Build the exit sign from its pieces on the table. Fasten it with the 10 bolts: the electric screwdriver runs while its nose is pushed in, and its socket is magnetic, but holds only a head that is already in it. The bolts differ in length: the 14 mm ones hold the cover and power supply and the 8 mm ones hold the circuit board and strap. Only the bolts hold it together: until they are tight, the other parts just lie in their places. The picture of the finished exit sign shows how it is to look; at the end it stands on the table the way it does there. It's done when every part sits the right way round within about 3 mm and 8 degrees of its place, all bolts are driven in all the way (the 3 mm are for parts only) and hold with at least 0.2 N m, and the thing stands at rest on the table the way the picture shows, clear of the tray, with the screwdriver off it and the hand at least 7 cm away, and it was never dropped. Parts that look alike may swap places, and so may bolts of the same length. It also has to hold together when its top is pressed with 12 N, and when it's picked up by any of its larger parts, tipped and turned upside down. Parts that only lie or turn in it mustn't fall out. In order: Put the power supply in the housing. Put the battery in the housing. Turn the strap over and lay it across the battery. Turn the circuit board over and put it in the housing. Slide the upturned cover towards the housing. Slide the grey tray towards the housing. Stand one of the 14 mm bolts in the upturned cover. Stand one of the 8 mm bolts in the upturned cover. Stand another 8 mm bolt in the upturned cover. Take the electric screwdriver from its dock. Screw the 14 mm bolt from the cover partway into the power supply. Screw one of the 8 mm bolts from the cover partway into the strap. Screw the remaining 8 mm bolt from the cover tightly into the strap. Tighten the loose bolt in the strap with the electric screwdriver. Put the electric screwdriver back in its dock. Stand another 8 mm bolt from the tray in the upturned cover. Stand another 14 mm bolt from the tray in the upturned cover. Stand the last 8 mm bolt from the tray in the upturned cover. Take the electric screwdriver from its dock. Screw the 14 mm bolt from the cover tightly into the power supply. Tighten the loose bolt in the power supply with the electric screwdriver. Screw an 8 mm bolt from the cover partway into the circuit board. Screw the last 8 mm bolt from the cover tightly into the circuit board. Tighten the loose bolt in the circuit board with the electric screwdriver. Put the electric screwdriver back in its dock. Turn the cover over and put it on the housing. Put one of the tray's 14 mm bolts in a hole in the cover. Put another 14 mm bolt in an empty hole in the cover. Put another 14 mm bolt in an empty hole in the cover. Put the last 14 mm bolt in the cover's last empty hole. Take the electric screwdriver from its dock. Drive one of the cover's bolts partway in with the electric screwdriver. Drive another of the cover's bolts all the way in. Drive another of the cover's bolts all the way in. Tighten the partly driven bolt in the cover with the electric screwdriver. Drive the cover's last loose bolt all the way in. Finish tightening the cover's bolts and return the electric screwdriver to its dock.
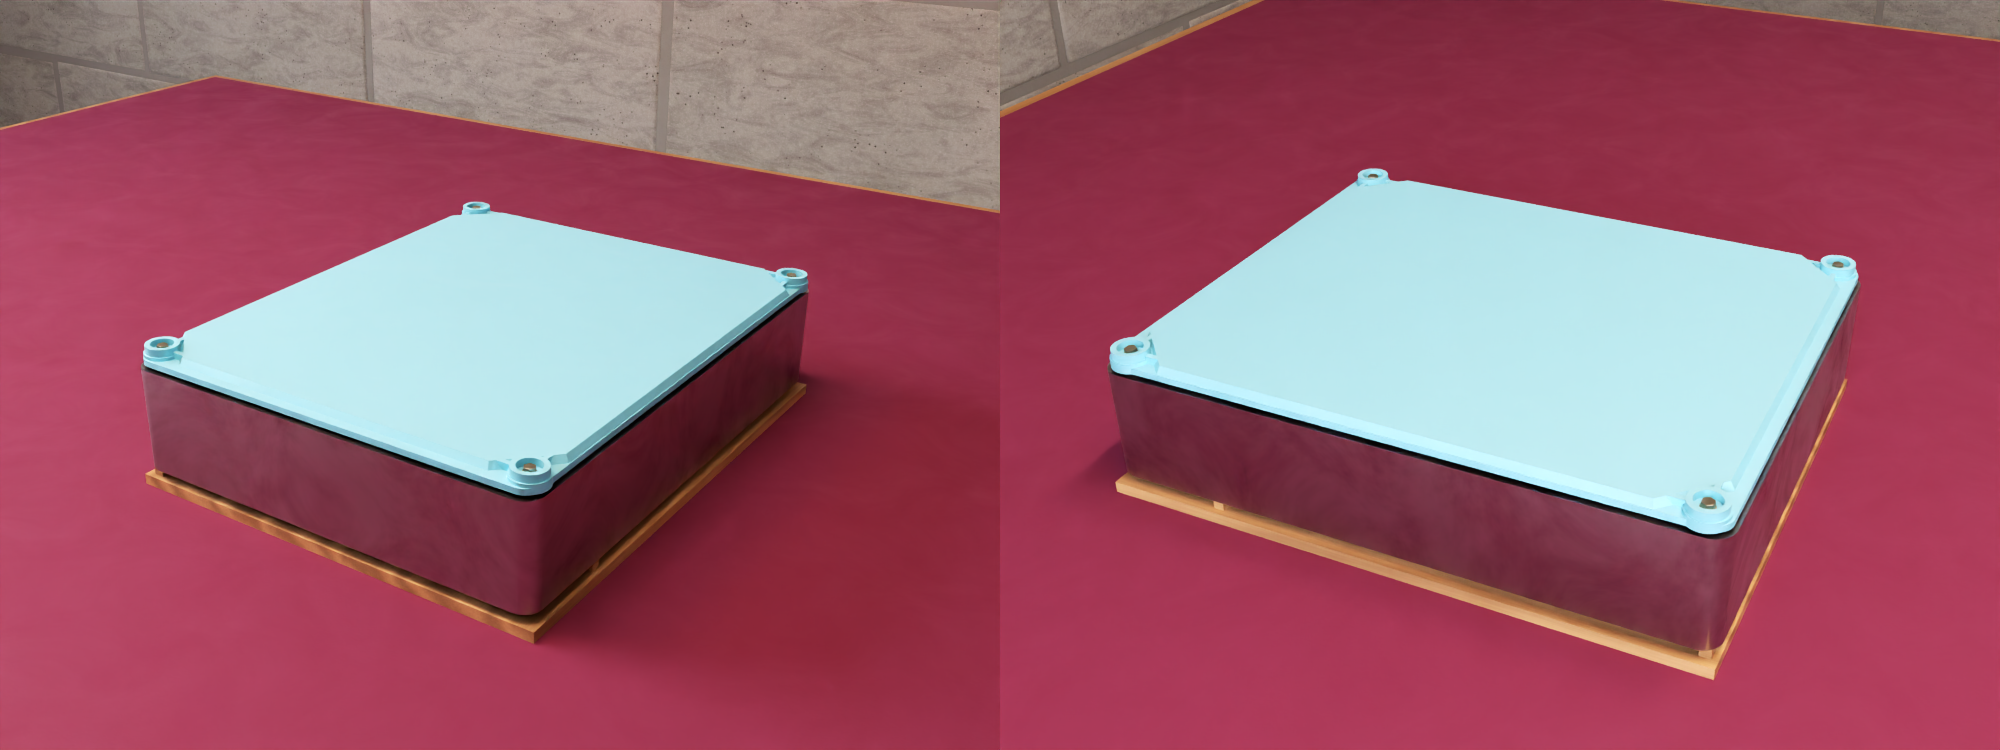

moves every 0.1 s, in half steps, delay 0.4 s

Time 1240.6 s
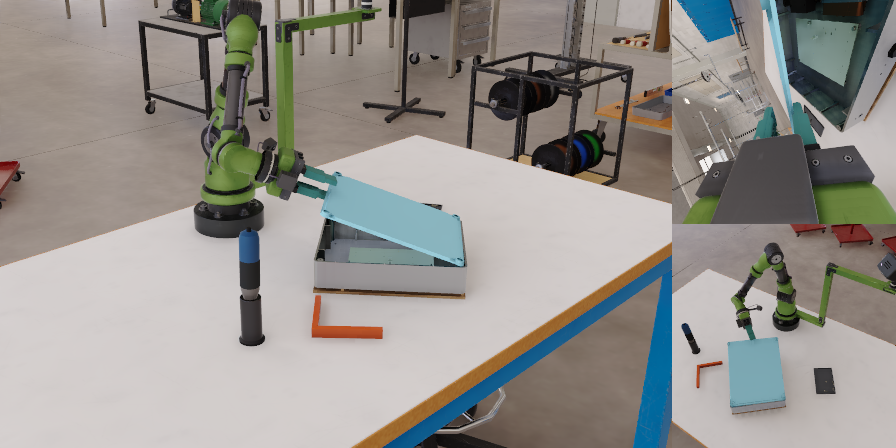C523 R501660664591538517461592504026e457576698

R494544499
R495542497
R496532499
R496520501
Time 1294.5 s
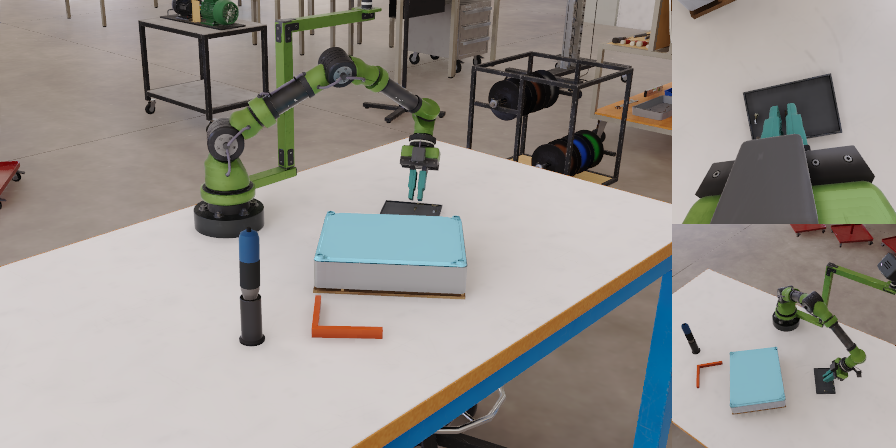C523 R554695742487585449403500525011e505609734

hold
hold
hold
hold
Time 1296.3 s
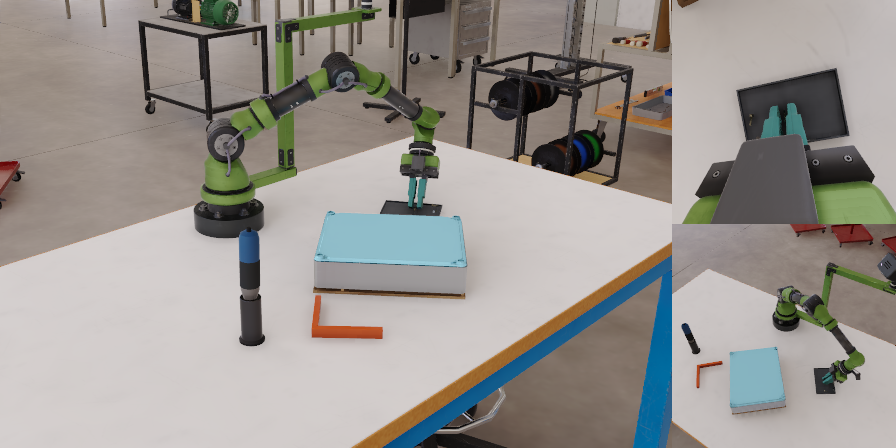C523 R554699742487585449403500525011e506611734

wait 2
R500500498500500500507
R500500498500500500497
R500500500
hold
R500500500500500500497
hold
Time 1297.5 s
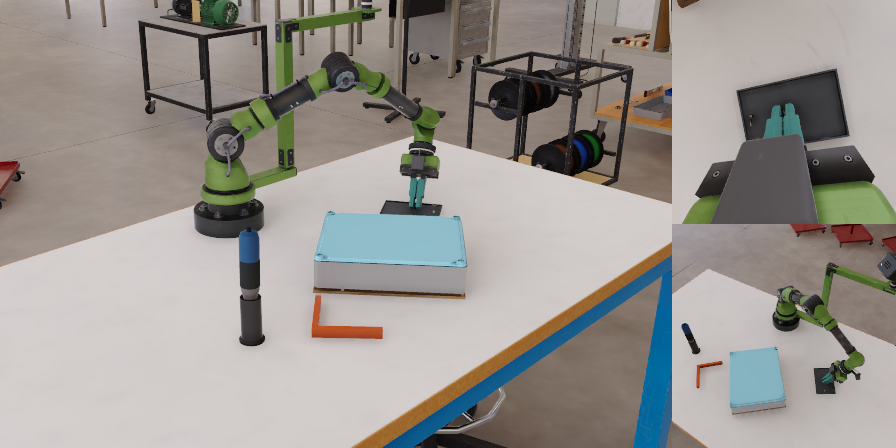C523 R554699742487585449403500525006e506611734

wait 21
R500498500
R500484500
R500464500
R500440500
R500422498500498500500
R495416489500486508500
R489424478500470518500
R483454463502454526500
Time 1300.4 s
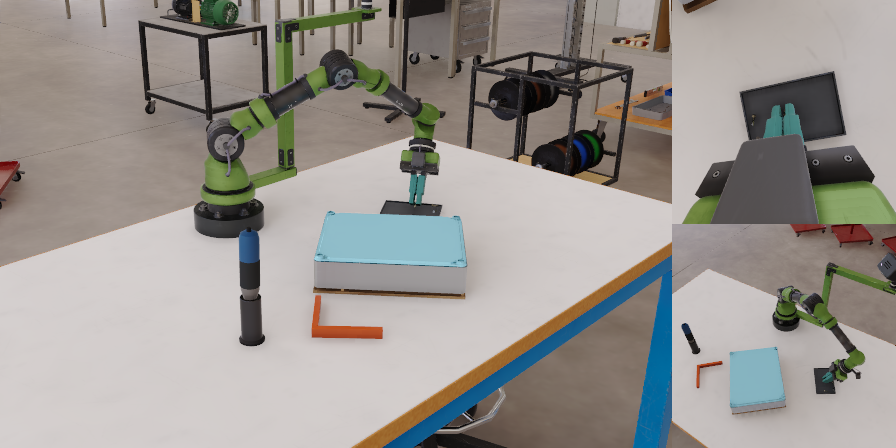C523 R554694742487585449403500525006e504607734

R478484452504444532500
R475498448502440534500
R474498451502440534500e479476466
R471498456503442536500
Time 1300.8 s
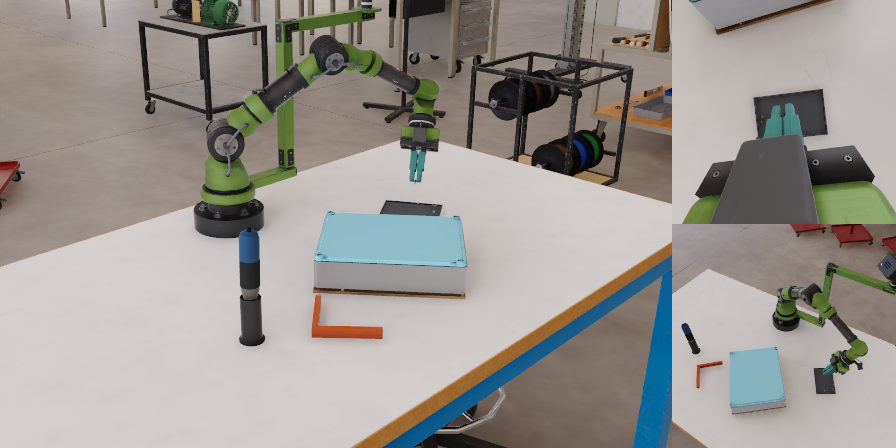C523 R552677739488584447401492509006e497597731

R469500458501442539500
R469500458501442539500
R471500457501442539500
R471500456499444539500
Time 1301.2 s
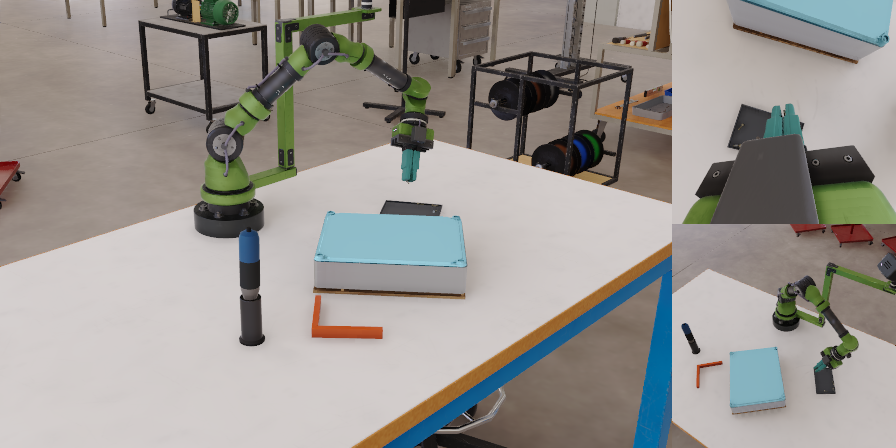C523 R547677728491583444412467466006e492592724

R469500458499444539500
R468498460500444541500
R469498464498444544500
R469498466498446544500
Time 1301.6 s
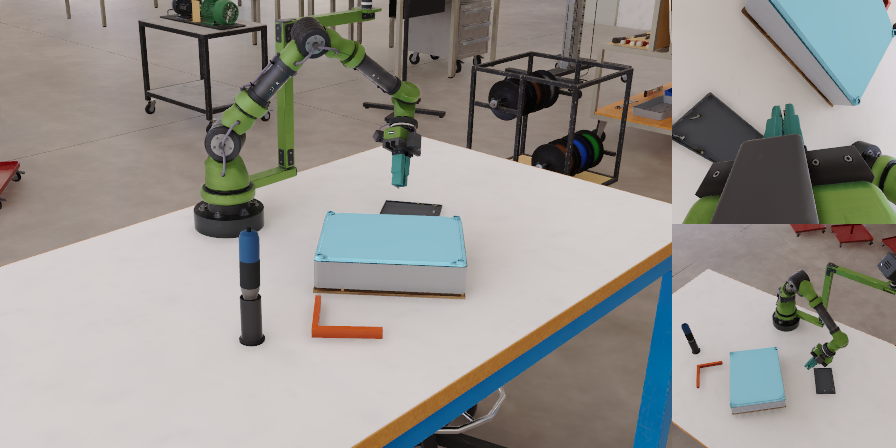C523 R540677719492580441447446434006e487587720

R467496467498446544500
R465498467496448544500
R463500468497448546500
R463498468497450548500
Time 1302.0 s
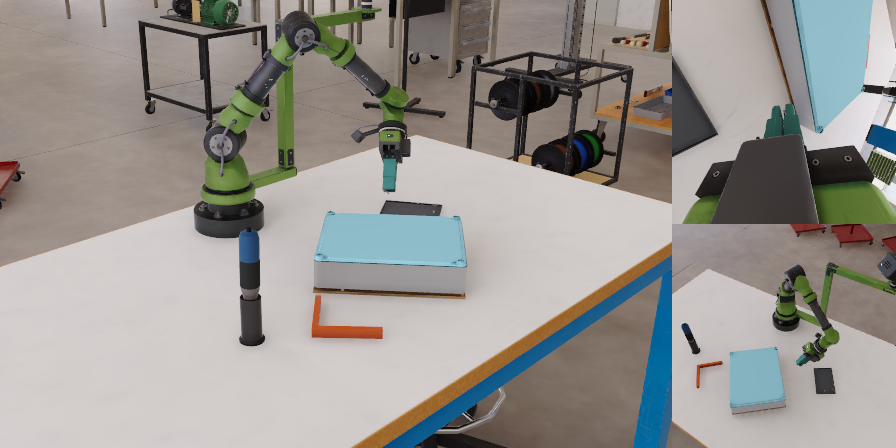C523 R534676710493577437497437423006e482584718

R464498470497450548500
R462498472497450548500
R461498472498452550500
R461498474496452550500
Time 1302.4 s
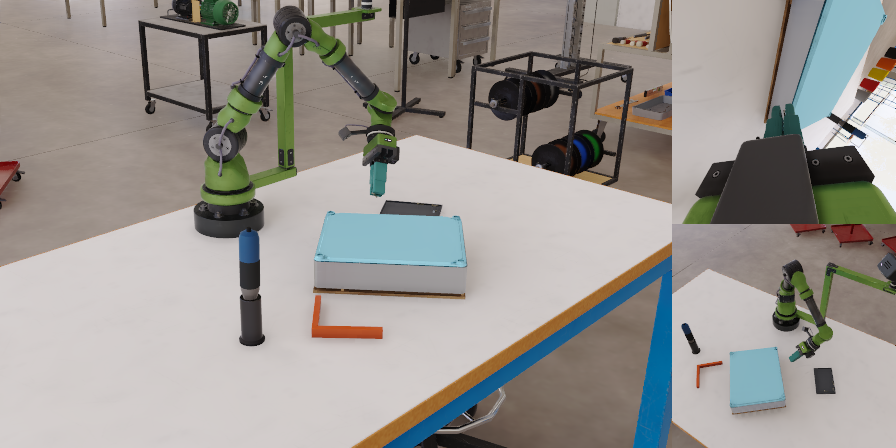C523 R526676703493574433547443433006e478581716

R463498476496454550500
R466498479497456548500
R471502482498462544500
R481514490498476527500e508504492
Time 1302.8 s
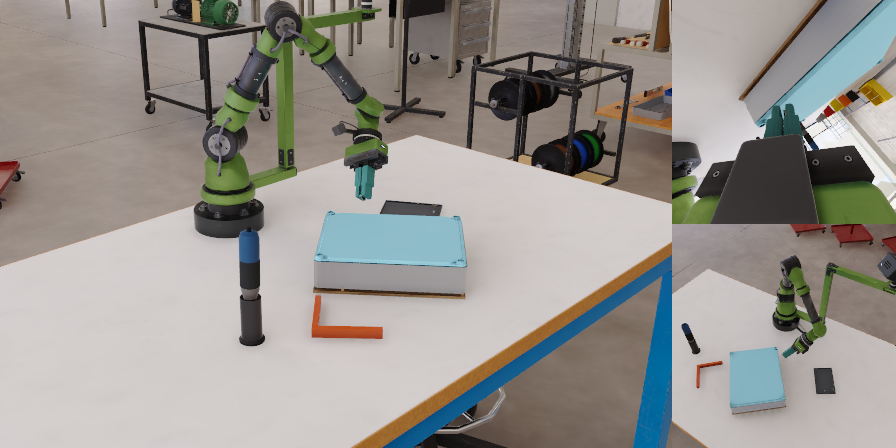C523 R518676697493570429585467459006e473578716

R491522496498490511500
R496516499499496504500
R500506500
hold
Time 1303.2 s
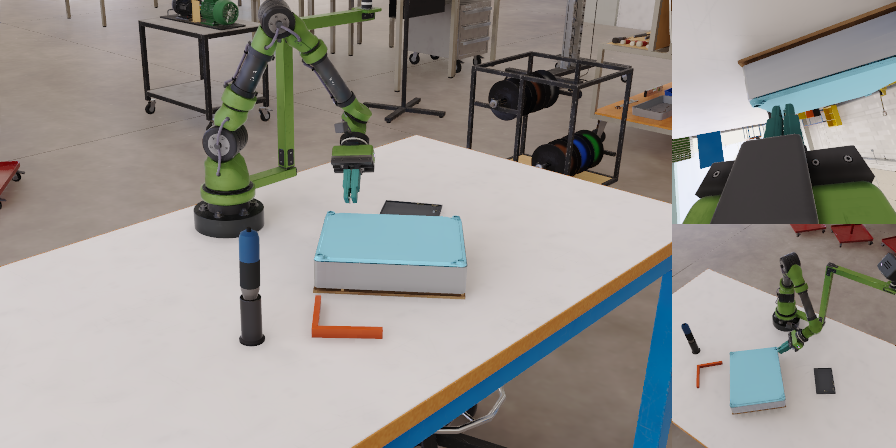C523 R511676693492566425599497488006e472578715

hold
hold
hold
hold
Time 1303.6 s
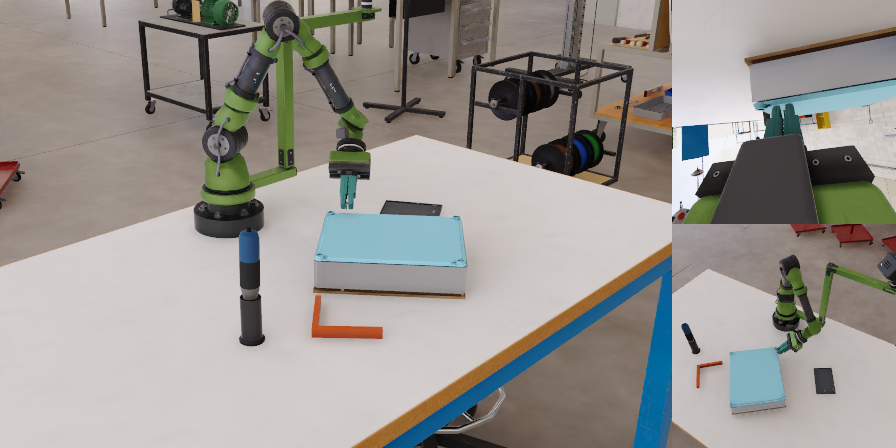C523 R510679692493565424600501491006e474579715

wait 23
R500504498500500498500
R499508494
R499510494500500498500
R499508496
R500506498
R500506498
hold
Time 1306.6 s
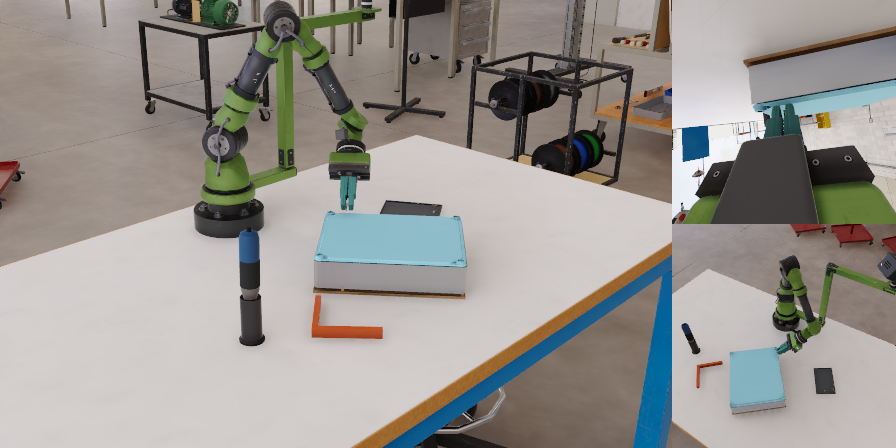C523 R510680692493565424600499491006e474579714

R500504500
R500500500
hold
hold
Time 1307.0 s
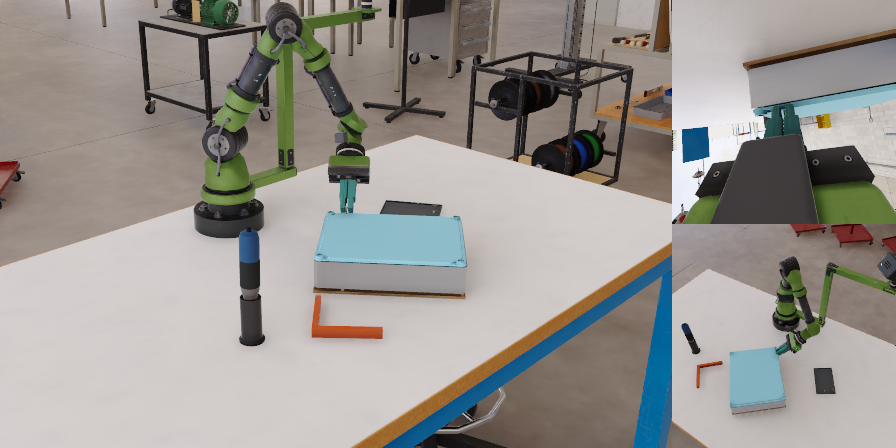C523 R510681691494565424600499491006e475579714

hold
hold
hold
hold
R502500500500500500508
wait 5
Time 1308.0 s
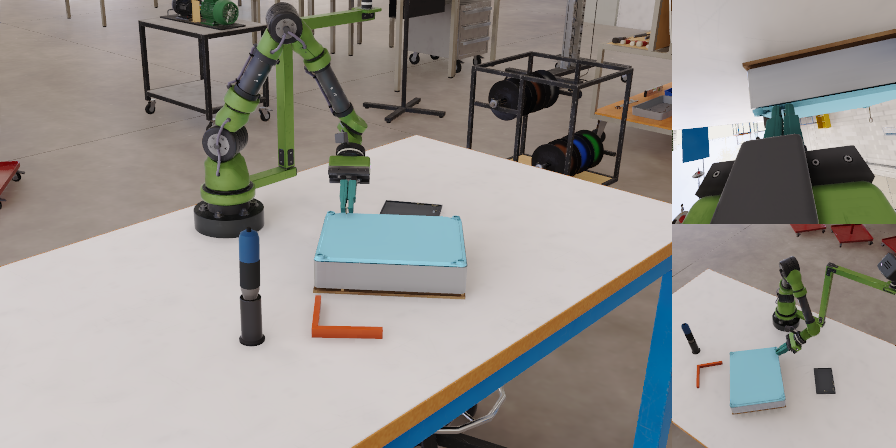C523 R510681691494565424600499491006e475579714

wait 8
R500500500508500498500
R499500502518500498500
R499498502526500498500
R499496502533500498500
R499496502536502497500
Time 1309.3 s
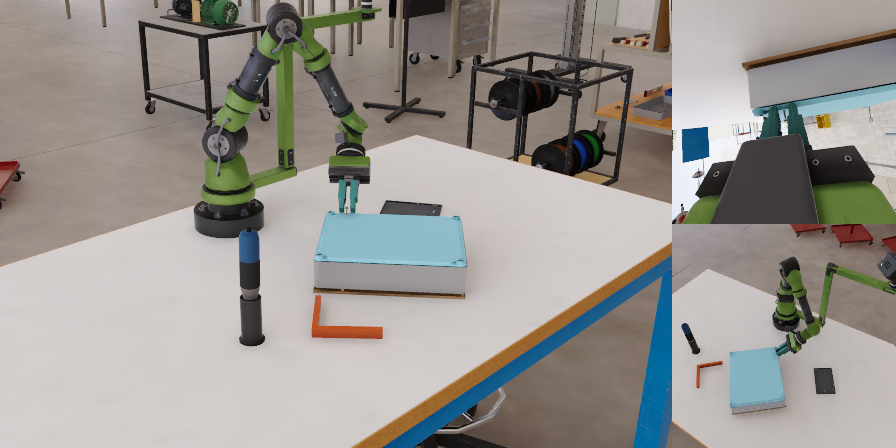C523 R510681691494565424600499491014e474579714

R499498502538502497500
R500498502538500497500
R500498502538500495500
R500498500538500495500
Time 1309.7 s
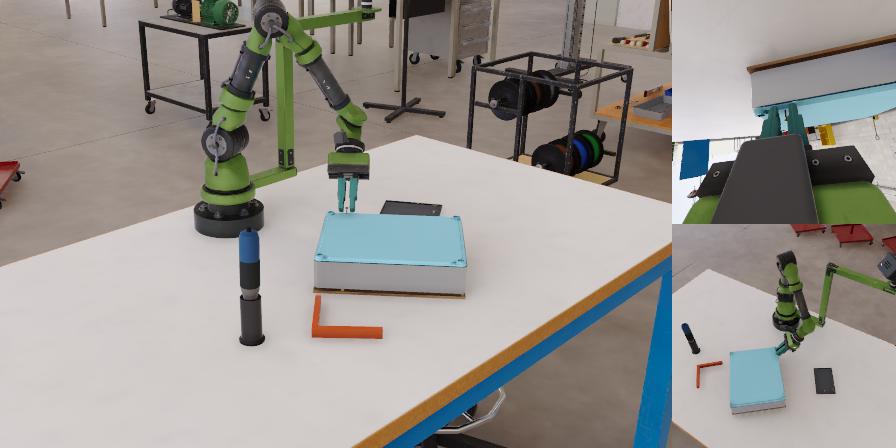C523 R510681692495580440600499490014e463575712

R498496500538500497500
R500496500536500497500
R502496501536500496500
R500496502532500496500
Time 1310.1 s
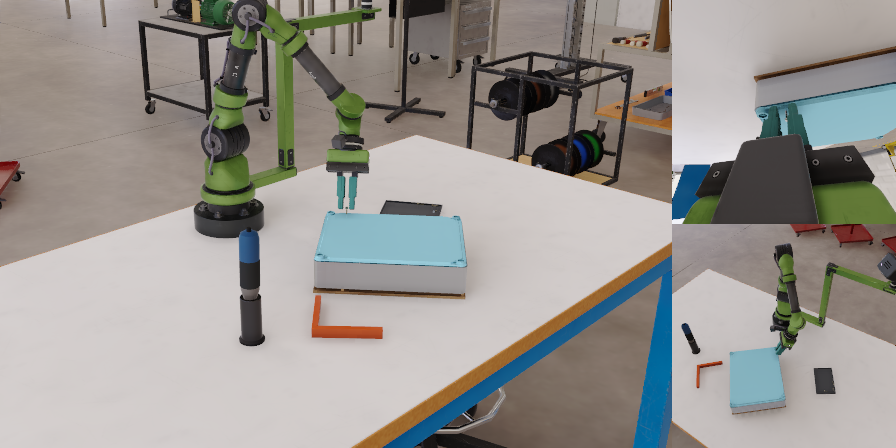C523 R510680692497594465599499490014e455572713

R500496502524500498500
R500498502514500499500
hold
hold
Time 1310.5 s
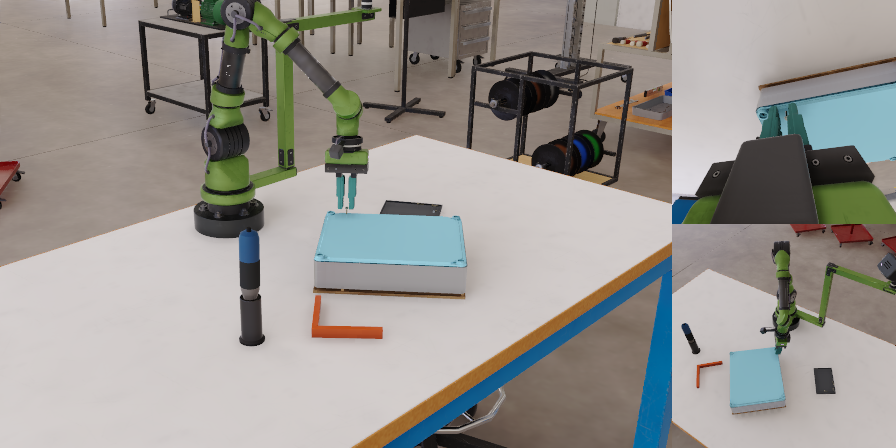C523 R510679692500600491599499489014e452572711

hold
hold
hold
hold
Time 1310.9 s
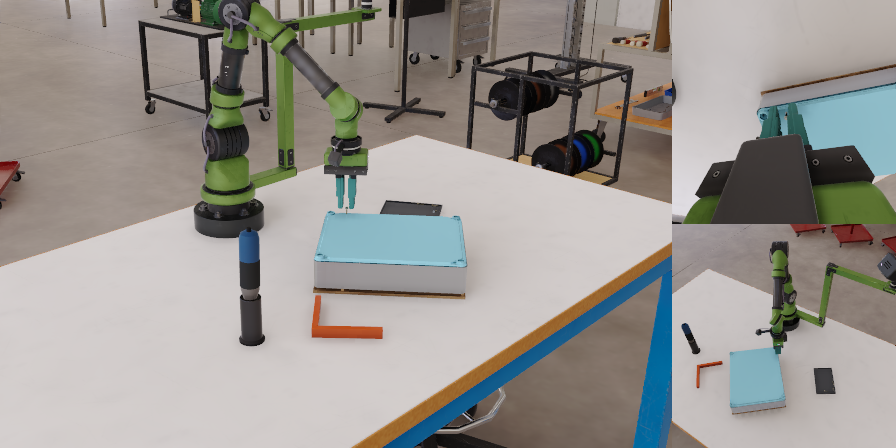C523 R510679692501600500599499489014e452572710

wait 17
R502498500
hold
hold
hold
hold
hold
hold
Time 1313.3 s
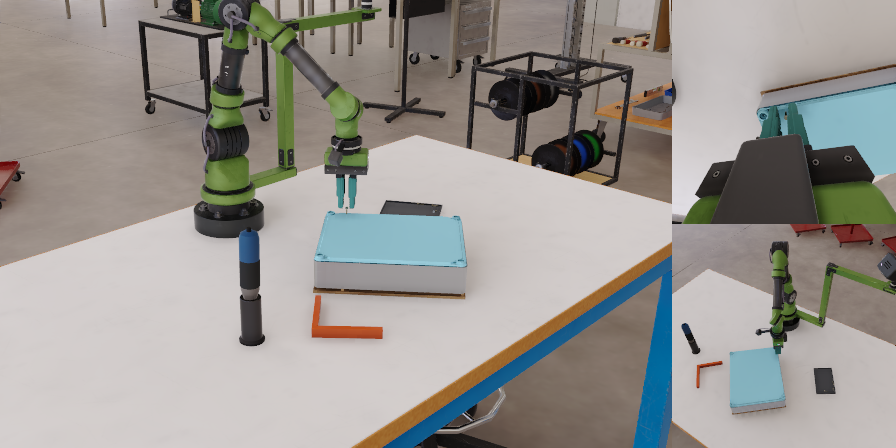C523 R510679692500600500599499489014e452572710

hold
R502500501
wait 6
R502500500500500502497
hold
R500500500
hold
hold
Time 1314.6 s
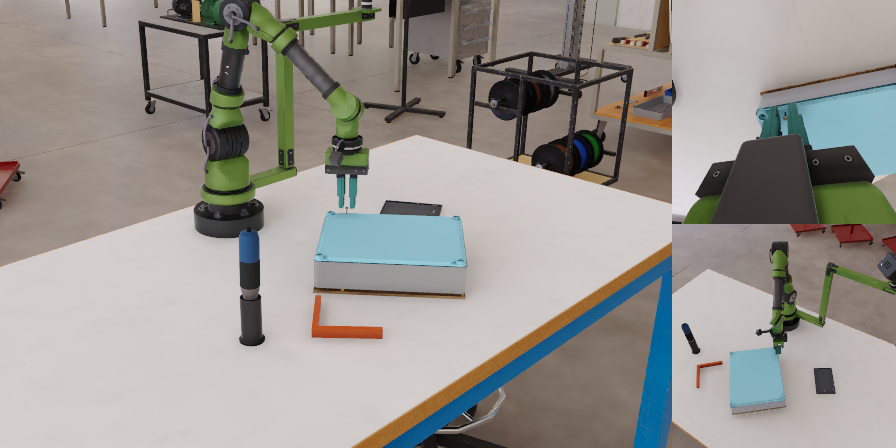C523 R510679692500600500599500489014e452572709

R500500500500500500497
hold
R500500500500500500497
hold
